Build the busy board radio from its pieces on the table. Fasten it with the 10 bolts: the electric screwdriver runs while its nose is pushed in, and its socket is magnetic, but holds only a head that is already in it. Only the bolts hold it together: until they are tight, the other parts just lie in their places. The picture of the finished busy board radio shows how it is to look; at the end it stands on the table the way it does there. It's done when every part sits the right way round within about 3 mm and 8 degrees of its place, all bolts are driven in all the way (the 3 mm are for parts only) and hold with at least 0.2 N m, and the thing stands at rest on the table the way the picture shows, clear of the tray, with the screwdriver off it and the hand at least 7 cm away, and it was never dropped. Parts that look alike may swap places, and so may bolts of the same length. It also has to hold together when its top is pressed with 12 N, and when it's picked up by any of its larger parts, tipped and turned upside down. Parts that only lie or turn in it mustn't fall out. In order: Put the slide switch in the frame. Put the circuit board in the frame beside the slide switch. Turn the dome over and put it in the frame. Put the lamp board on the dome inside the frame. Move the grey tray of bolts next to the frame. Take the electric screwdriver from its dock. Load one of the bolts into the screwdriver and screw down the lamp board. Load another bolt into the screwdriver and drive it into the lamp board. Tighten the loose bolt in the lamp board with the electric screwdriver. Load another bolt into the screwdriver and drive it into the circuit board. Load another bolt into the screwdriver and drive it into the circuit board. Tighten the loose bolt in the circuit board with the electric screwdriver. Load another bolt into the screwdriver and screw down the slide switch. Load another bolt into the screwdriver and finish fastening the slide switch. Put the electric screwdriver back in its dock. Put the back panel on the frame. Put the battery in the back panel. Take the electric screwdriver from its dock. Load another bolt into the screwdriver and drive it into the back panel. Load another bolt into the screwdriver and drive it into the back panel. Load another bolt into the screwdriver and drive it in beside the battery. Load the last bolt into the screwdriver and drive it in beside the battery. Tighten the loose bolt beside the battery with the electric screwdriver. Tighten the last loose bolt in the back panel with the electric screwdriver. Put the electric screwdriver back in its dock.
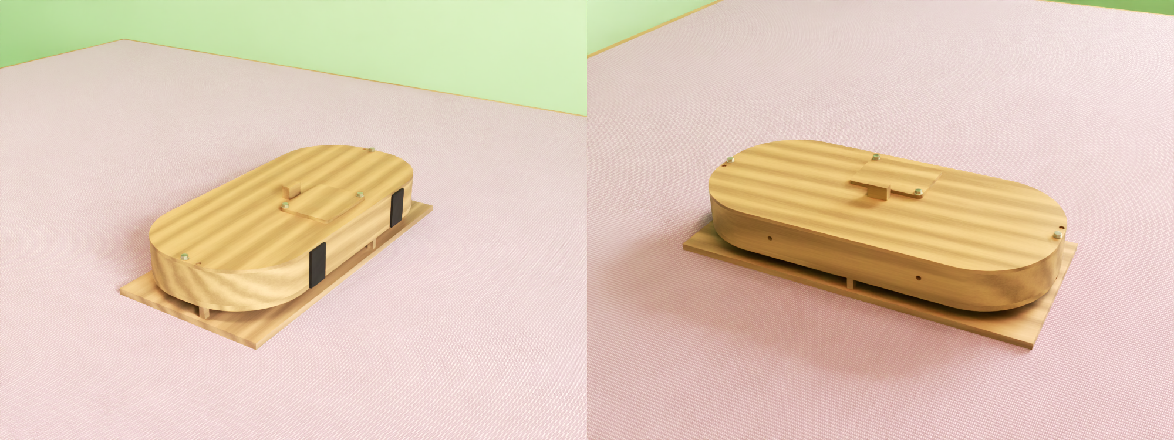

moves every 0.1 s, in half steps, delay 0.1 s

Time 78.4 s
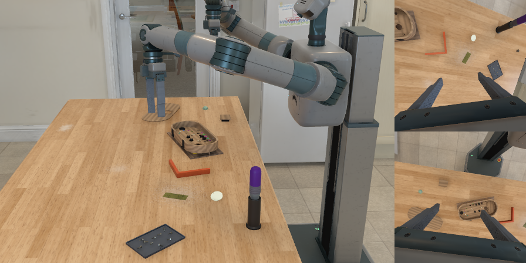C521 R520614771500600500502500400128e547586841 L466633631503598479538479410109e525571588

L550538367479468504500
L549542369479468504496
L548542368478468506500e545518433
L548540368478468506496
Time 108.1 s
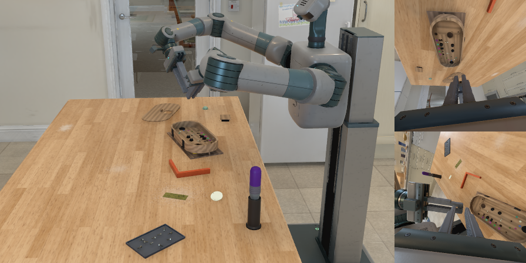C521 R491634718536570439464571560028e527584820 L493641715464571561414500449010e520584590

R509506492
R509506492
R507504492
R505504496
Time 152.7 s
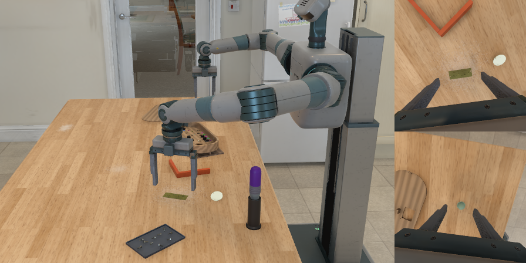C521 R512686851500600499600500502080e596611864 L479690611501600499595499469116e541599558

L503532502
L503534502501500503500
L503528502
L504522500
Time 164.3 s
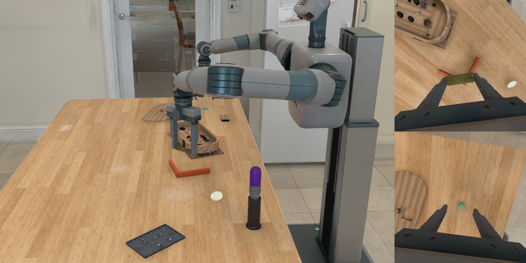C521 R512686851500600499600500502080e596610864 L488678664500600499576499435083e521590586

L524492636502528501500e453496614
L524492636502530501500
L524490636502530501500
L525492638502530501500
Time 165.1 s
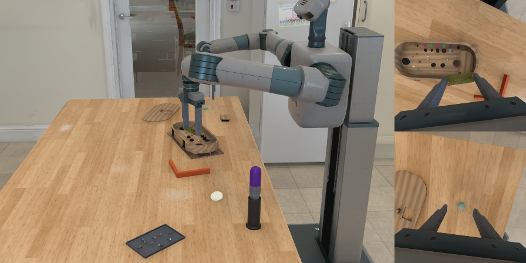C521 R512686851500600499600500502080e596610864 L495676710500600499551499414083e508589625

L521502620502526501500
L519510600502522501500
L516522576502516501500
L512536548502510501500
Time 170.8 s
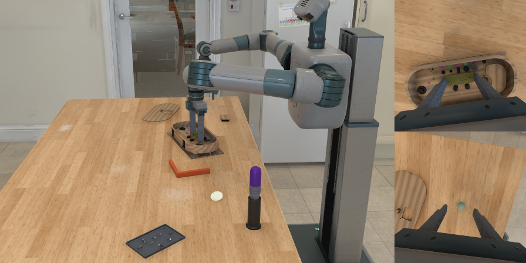C521 R512686851500600499600500502080e596611864 L500693733500600500535500406083e506601651

L501498498
hold
hold
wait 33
L501498498500500500514
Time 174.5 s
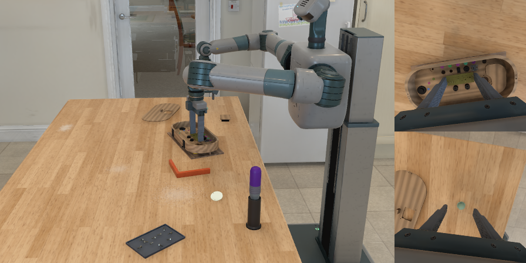C521 R512686851500600499600500502080e596611864 L500693733500600500535500406083e506602651

L501498498500500500505
hold
hold
hold
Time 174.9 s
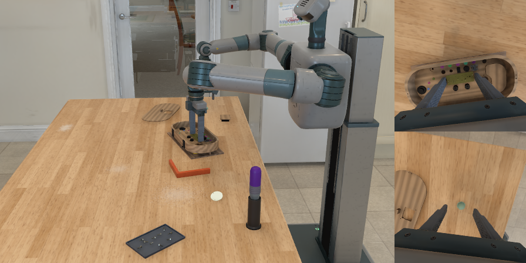C521 R512686851500600499600500502080e596611864 L500693733500600500535500406088e506602651

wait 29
L504496498500500500504
L503494499
L503492499500498500500
L503492499
L503494499500496500500
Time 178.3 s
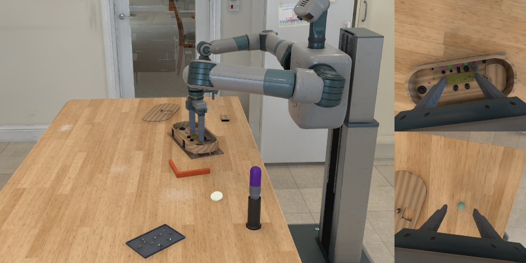C521 R512686851500600499600500502080e596611864 L500693733500600500536500407092e506601651

hold
L502498497500498500503
L502498497
hold
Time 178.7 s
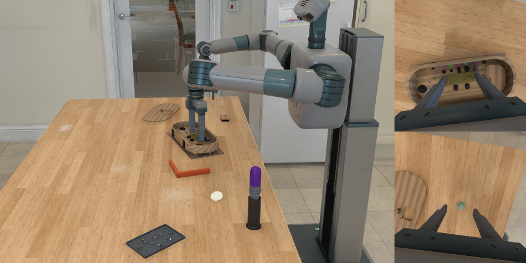C521 R512686851500600499600500502080e596611864 L500692733500600500537500407092e506601651

L501498498500500500495
hold
hold
hold
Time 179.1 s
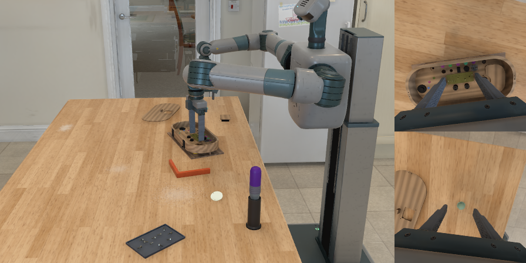C521 R512686851500600499600500502080e596611864 L500692733500600500537500407090e506601651

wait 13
L503500499
L503504499
L503506499
L501506498
L502506497
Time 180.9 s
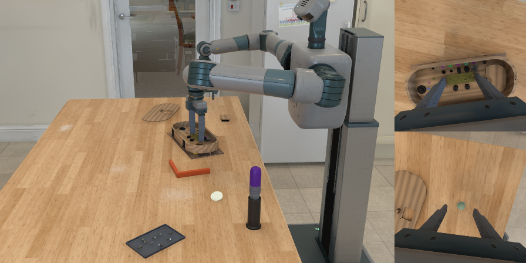C521 R512686851500600499600500502080e596611864 L500693733500600500537499407090e506601652

L502506497
hold
L503504499
L501498498
hold
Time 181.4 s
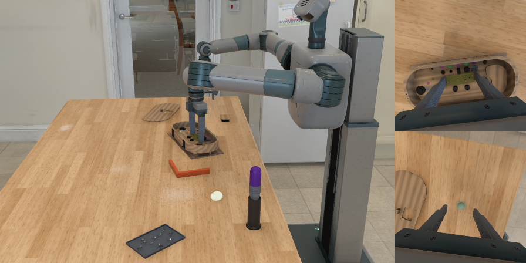C521 R512686851500600499600500502080e596611864 L500694733500600500537500407090e506602651

hold
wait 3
L503498499500500500497
hold
L503498499500500500497
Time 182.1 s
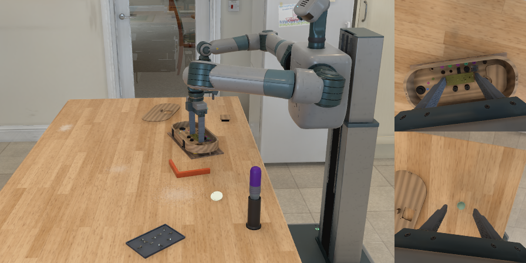C521 R512686851500600499600500502080e596611864 L500694733500600500537500407088e506602651

hold
L502498497500500500497
hold
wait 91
L503498499500500500514
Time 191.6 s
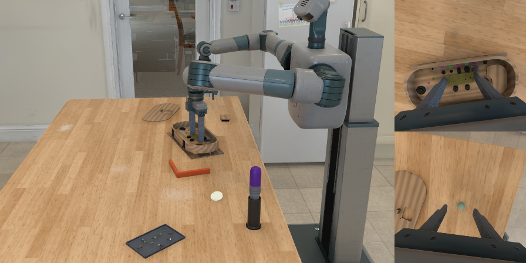C521 R512686851500600499600500502080e596611864 L500694733501600500537500407085e506602651

L503498499500500500504
L503498499500500500493
hold
L501496498500500500497
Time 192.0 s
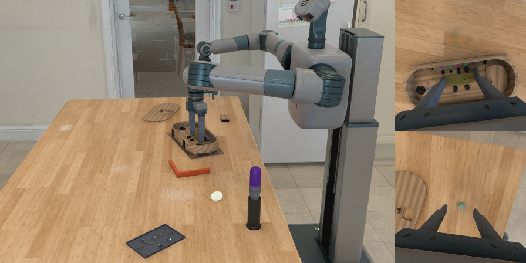C521 R512686851500600499600500502080e596611864 L500694733501600500537500407092e506602651

L501492498
L501490498
hold
hold
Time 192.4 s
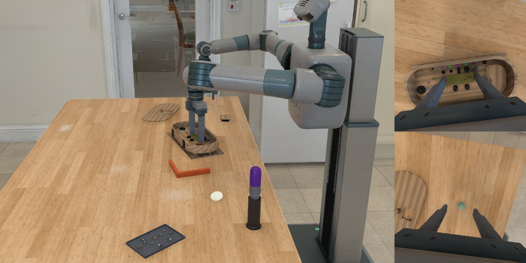C521 R512686851500600499600500502080e596611864 L500694733501600500537499407089e506602651

hold
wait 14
L503498499502500501497
hold
hold
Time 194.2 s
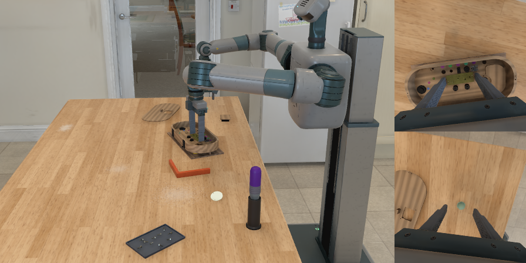C521 R512686851500600499600500502080e596611864 L500693733501600500537500407087e506602651

L501498498
hold
hold
L501500498500500500503
hold
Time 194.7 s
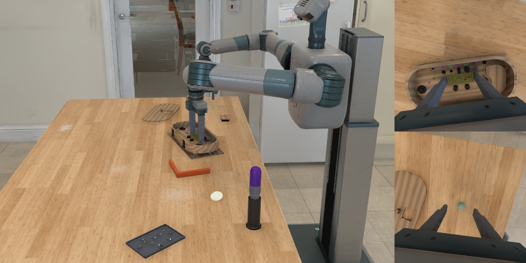C521 R512686851500600499600500502080e596611864 L500693733500600500537500407086e506602651

L503502499500500500497
L503502499
L501502498
L501498498
hold
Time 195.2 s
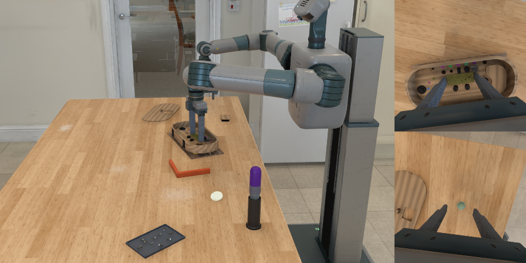C521 R512686851500600499600500502080e596611864 L500693733500600500537500407086e506602651

hold
L501498498500500500503
L504498498500500500503
L504498498
L504498498500500500497
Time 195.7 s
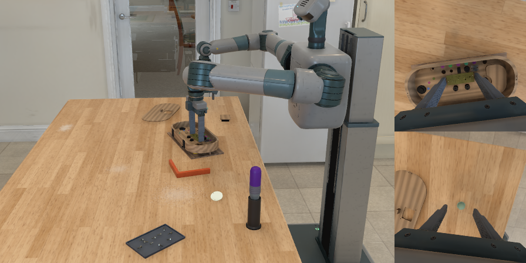C521 R512686851500600499600500502080e596611864 L500694733501600500537500407089e506602651

L501498498
L501498498500500500497
hold
L501498498500500500497
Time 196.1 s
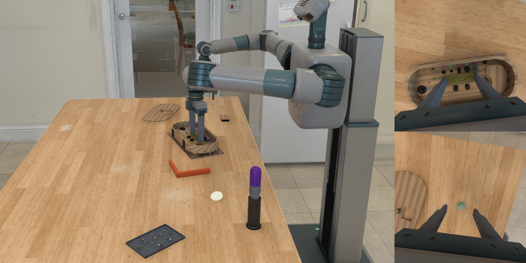C521 R512686851500600499600500502080e596611864 L500693733501600500537500407083e506602651

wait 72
L501498498500502500500
L499498497
hold
hold
